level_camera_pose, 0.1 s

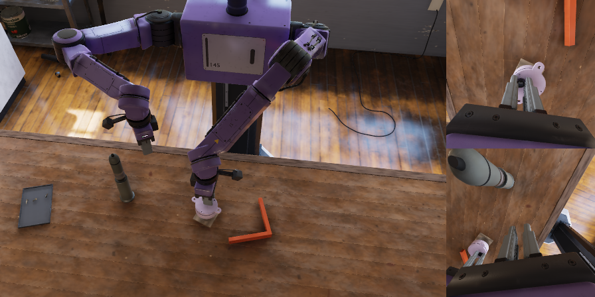R -237 986 781, 1 100 -1, -38 1 92, 15. L -46 1085 661, 3 100 2, -22 3 -97, 15. Base. Camera 1923, 0 79 62, 100 0 0
R441747445501600499462501592015 L488771415503600502478503403015 B500500500

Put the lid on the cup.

R441747445501600500462501592015 L488772415503600502478503403000
